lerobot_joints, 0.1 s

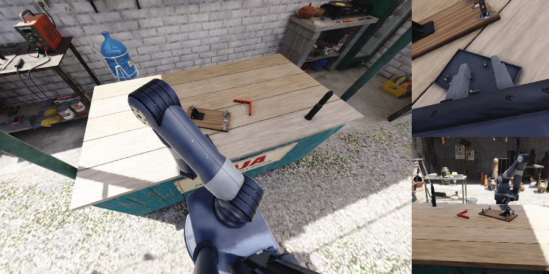R joints -36 56 131 -104 64 7, 383 -5 806, 66 -60 -45, -67 -74 0, 36. Torso joints 455. Base. Camera 9 132 1469, 54 -18 -82, -31 -95 0
{"j1.pos": -36.3, "j2.pos": 56.0, "j3.pos": 130.5, "j4.pos": -104.4, "j5.pos": 63.9, "j6.pos": 6.9, "grip.pos": 33, "t1.pos": 455.0, "forward.pos": 0.0, "left.pos": 0.0, "turn_left.pos": 0.0}

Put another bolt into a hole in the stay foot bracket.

{"j1.pos": -33.6, "j2.pos": 57.8, "j3.pos": 129.8, "j4.pos": -107.5, "j5.pos": 64.6, "j6.pos": 8.0, "grip.pos": 9, "t1.pos": 455.0, "forward.pos": 0.0, "left.pos": 0.0, "turn_left.pos": 0.0}
